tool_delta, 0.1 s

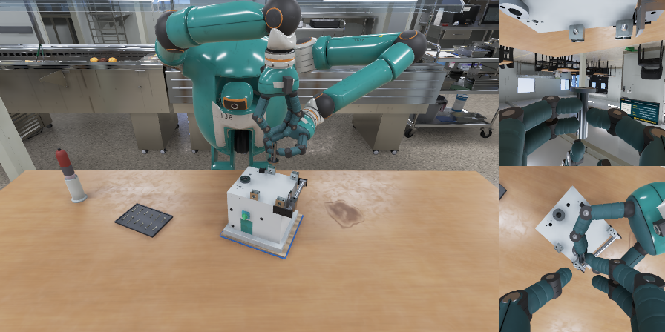R 65 274 588, 2 100 3, 92 -3 40, 22, tips 0 -20 145, 12 19 147, -12 19 146. L 61 337 594, -63 24 -73, 76 -1 -66, 4, tips 0 13 129, 12 -8 131, -12 -10 131. Base. Camera 607, 0 54 84, 100 0 0

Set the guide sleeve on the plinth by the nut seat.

R501499515501501501495t500503499i500497499m500498499 L500500500500500500496t500496497i500501499m500505498
